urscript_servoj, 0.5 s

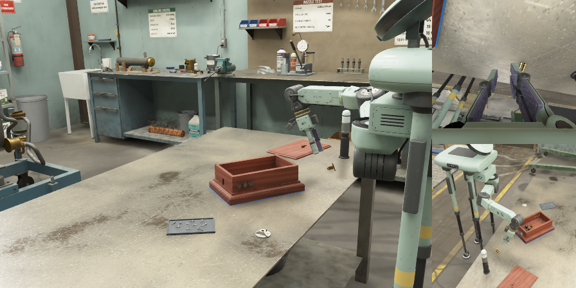R joints 79 107 -101 66 -76 110 -26, 569 -454 863, -40 2 -91, 17 -98 -9, 25. Torso joints 580. Base. Camera -36 1133 1359, 55 -79 -27, -82 -57 -3
servoj([1.3713, 1.8610, -1.7659, 1.1485, -1.3213, 1.9234, -0.4617])
rq_move(202)
set_torso([0.580])
set_base([0.000, 0.000, 0.0000])

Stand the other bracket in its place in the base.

servoj([1.2854, 1.7957, -1.9453, 0.9170, -1.3783, 1.8980, -0.4372])
set_torso([0.578])
